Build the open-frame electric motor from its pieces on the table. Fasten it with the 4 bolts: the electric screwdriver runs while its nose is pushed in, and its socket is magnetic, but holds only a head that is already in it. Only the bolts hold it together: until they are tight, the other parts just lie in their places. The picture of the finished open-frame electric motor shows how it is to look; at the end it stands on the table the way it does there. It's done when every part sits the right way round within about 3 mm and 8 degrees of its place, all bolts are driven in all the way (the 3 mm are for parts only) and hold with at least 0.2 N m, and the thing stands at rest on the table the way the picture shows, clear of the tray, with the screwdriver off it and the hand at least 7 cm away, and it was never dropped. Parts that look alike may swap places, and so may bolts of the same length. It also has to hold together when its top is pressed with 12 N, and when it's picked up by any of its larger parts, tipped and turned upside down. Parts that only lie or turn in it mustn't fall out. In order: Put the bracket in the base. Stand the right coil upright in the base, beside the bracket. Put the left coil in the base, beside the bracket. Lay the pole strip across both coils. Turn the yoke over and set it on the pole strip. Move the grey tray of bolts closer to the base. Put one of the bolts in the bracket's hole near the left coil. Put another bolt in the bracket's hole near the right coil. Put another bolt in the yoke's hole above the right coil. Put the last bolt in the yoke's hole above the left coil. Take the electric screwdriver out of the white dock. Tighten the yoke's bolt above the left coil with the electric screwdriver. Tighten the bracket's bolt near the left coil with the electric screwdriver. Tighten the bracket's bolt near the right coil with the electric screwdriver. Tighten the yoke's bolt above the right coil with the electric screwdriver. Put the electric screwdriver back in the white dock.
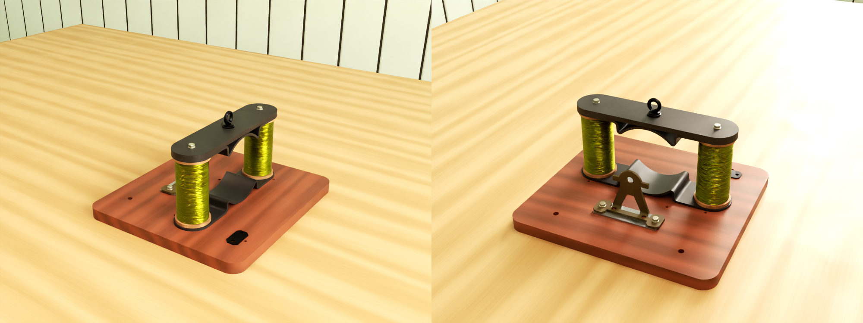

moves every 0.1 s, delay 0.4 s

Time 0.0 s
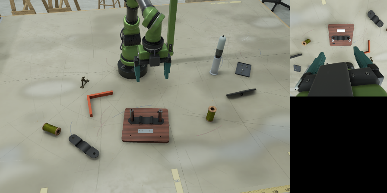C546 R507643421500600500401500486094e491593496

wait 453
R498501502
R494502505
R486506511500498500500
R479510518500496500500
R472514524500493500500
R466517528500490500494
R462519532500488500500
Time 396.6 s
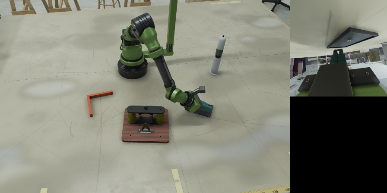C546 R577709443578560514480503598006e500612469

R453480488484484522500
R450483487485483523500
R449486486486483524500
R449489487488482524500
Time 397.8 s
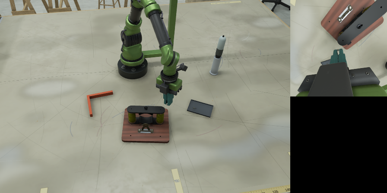C546 R524689431501600494418504557006e499593497

hold
hold
hold
hold
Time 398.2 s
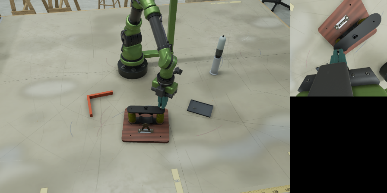C546 R519692429496600493416500554006e499594495

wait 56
R500502501
R500503501
R499504501501500500500
R499503501
R499502500
hold
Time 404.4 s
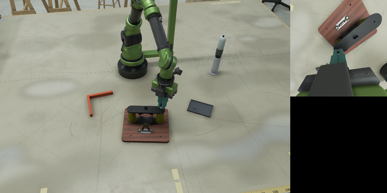C546 R519692429496600493416500554006e499594495

R499502499498500501500
R499503499497500502500
R499503500495500503500
R500502500494500504500
R500502501494500504500
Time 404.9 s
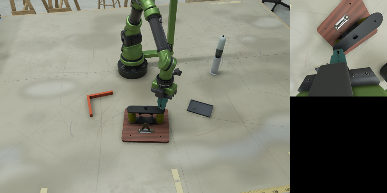C546 R519693429496600494416500554006e499594495

R500502501495500503500
R500501501497500502500
R500501500
hold
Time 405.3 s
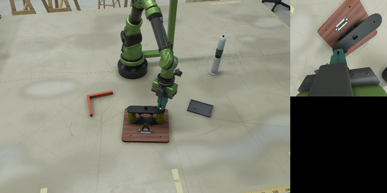C546 R519694429491599486416500554006e501594498

hold
hold
hold
hold
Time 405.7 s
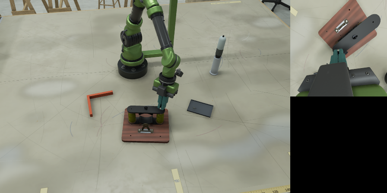C546 R519694429488598482416500554006e501593498

hold
hold
hold
hold
hold
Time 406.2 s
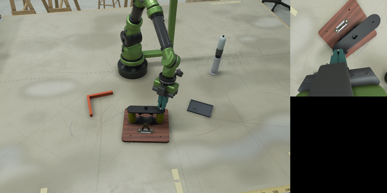C546 R519694429488598482416500554006e501593498

hold
hold
hold
hold
